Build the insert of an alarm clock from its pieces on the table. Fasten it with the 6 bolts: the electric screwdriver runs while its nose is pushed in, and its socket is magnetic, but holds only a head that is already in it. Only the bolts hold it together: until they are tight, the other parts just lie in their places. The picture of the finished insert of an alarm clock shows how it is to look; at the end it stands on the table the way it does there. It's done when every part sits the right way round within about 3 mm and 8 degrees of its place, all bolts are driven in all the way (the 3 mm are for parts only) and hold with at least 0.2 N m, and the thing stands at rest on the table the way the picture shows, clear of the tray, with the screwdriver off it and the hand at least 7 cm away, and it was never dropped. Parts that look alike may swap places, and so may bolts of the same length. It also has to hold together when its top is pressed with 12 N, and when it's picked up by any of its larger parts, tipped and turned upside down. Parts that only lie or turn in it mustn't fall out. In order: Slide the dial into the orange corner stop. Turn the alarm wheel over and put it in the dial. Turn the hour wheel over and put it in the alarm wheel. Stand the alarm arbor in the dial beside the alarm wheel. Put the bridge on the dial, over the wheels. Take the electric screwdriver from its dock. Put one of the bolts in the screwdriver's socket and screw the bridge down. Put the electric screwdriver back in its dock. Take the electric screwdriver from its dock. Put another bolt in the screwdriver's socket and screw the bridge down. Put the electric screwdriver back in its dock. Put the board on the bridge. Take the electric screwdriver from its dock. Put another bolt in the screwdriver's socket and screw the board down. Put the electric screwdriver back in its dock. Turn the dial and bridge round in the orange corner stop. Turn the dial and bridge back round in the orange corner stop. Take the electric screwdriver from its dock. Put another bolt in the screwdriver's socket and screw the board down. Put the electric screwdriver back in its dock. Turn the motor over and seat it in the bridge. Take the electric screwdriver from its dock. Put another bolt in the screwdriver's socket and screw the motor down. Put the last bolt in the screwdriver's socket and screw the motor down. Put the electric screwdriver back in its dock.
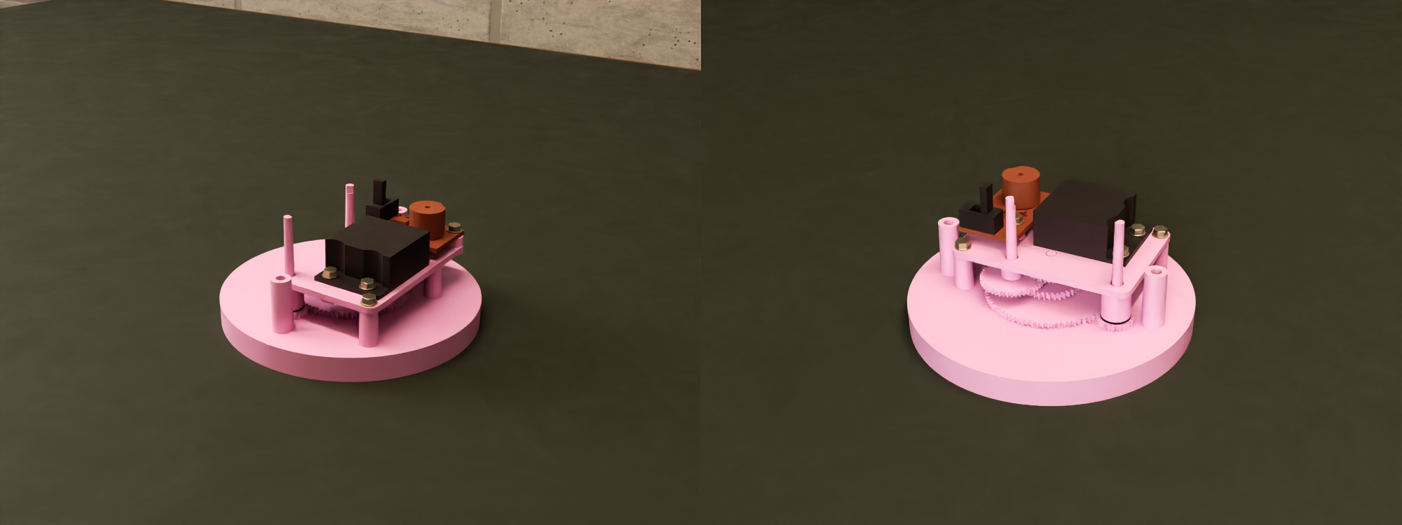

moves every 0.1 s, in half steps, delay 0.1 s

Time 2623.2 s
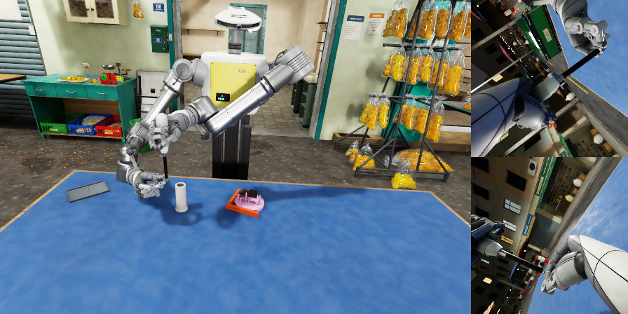C526 R447612434598481489491510401000t519545622i520555624m507549567r489546560e385617552 L448571418506512401599486504000t519448633i517435634m507459579r490462575e549519480

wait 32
R502496501506500499500
R500494500510500500500
R499494502510500500500
R500494503507500500500
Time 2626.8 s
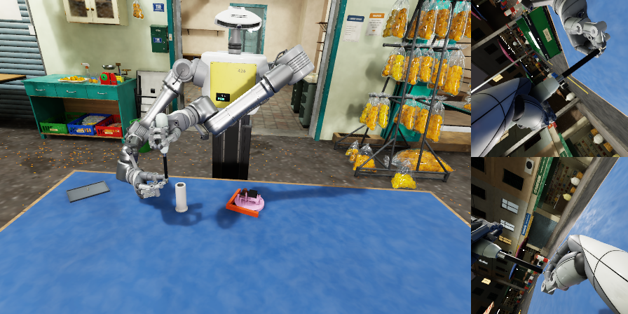C526 R447611434598481488491513401000t519545622i520555624m507549567r489546560e383615552 L448571418506512401599486504000t519448633i517435634m507459579r490462575e549519480

R502494504504500501500
R503496502
hold
hold
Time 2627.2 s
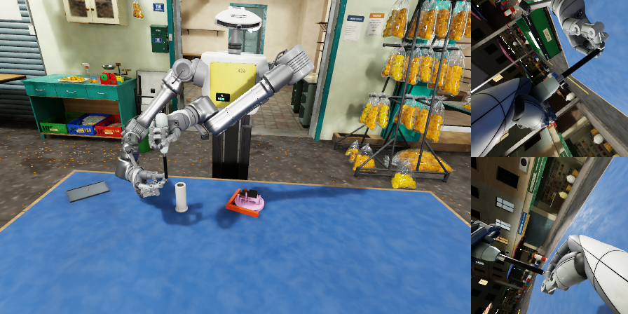C526 R447611434598482488491517402000t519545622i520555624m507549567r489546560e380613551 L448571418506512401599486504000t519448633i517435634m507459579r490462575e549519480

hold
hold
hold
hold
hold
hold
hold
hold
hold
hold
hold
hold
hold
hold
hold
hold
hold
hold
hold
hold
hold
hold
hold
hold
hold
hold
R500498503
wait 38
R502496501500498500500t500507498
